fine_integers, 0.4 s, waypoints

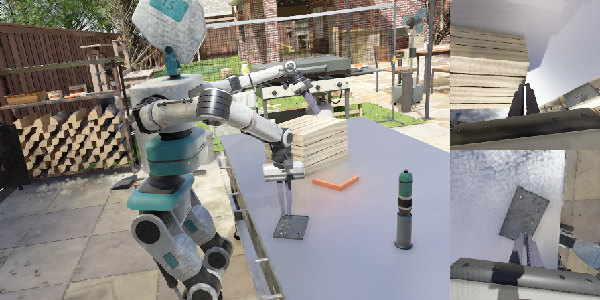R 459 -193 796, 0 0 -100, -99 -13 0, 9. L 590 530 972, 47 -21 -85, 41 91 0, 6. Base. Camera 546 -1351 1380, -22 93 -29, 97 20 -11
45867,-19332,79568,-23630,20674,-3,931,58990,52964,97168,5445,25462,-1506,604,0,0,0

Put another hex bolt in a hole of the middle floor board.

45875,-19329,79559,-23632,20676,-1,966,59112,52933,96196,5445,25464,-1510,5,0,2,2
